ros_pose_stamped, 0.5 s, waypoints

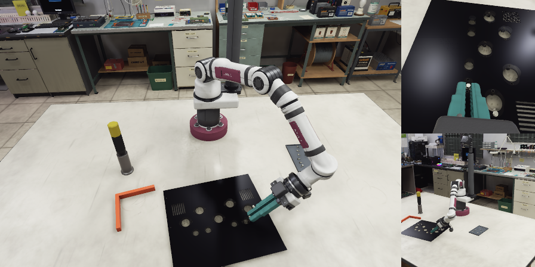R 471 112 32, 15 -73 -67, -98 -21 1, 6. Camera 883 -28 675, -78 -1 -62, 2 100 -3
pose: {position: {x: 0.4709, y: 0.1123, z: 0.0324}, orientation: {x: 0.711, y: -0.573, z: 0.313, w: 0.261}}
gripper: {position: 0.0061}

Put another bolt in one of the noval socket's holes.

pose: {position: {x: 0.4719, y: 0.1128, z: 0.0246}, orientation: {x: 0.712, y: -0.572, z: 0.313, w: 0.260}}
gripper: {position: 0.0001}
